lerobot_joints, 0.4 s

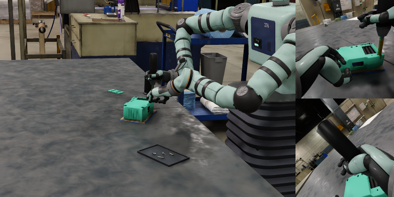R joints 62 66 -103 119 -22 -91 -114, 498 -199 166, 70 72 1, 72 -70 -2, 0, tips 13 49 97, 19 40 103, 3 27 99. L joints 50 18 -60 92 32 -56 96, 477 -125 74, -3 -58 -82, -98 19 -10, 5, tips 15 -26 90, 15 -52 91, 5 -37 62. Torso joints 245. Base. Camera 919 1482 566, -24 -93 -27, -97 24 3
{"right_j1.pos": 61.6, "right_j2.pos": 65.9, "right_j3.pos": -102.7, "right_j4.pos": 119.0, "right_j5.pos": -22.5, "right_j6.pos": -91.1, "right_j7.pos": -113.7, "right_grip.pos": 0, "right_thumb_x.pos": 13.2, "right_thumb_y.pos": 49.5, "right_thumb_z.pos": 96.7, "right_index_x.pos": 19.2, "right_index_y.pos": 39.8, "right_index_z.pos": 103.1, "right_middle_x.pos": 3.2, "right_middle_y.pos": 27.0, "right_middle_z.pos": 98.9, "left_j1.pos": 50.2, "left_j2.pos": 18.0, "left_j3.pos": -60.1, "left_j4.pos": 92.4, "left_j5.pos": 32.0, "left_j6.pos": -56.4, "left_j7.pos": 96.2, "left_grip.pos": 6, "left_thumb_x.pos": 14.7, "left_thumb_y.pos": -26.4, "left_thumb_z.pos": 90.4, "left_index_x.pos": 15.3, "left_index_y.pos": -51.7, "left_index_z.pos": 91.0, "left_middle_x.pos": 5.4, "left_middle_y.pos": -36.8, "left_middle_z.pos": 62.2, "t1.pos": 245.1, "forward.pos": 0.0, "left.pos": 0.0, "turn_left.pos": 0.0}

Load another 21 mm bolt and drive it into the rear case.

{"right_j1.pos": 62.1, "right_j2.pos": 67.0, "right_j3.pos": -102.2, "right_j4.pos": 120.7, "right_j5.pos": -21.9, "right_j6.pos": -91.1, "right_j7.pos": -114.3, "right_grip.pos": 0, "right_thumb_x.pos": 17.1, "right_thumb_y.pos": 66.6, "right_thumb_z.pos": 84.6, "right_index_x.pos": 14.2, "right_index_y.pos": 22.3, "right_index_z.pos": 92.6, "right_middle_x.pos": 2.6, "right_middle_y.pos": 24.8, "right_middle_z.pos": 97.5, "left_j1.pos": 50.2, "left_j2.pos": 18.0, "left_j3.pos": -60.1, "left_j4.pos": 92.5, "left_j5.pos": 32.0, "left_j6.pos": -56.5, "left_j7.pos": 96.3, "left_grip.pos": 6, "left_thumb_x.pos": 14.8, "left_thumb_y.pos": -26.5, "left_thumb_z.pos": 90.4, "left_index_x.pos": 15.4, "left_index_y.pos": -51.6, "left_index_z.pos": 90.7, "left_middle_x.pos": 5.5, "left_middle_y.pos": -36.9, "left_middle_z.pos": 61.7, "t1.pos": 245.0, "forward.pos": 0.0, "left.pos": 0.1, "turn_left.pos": 0.0}
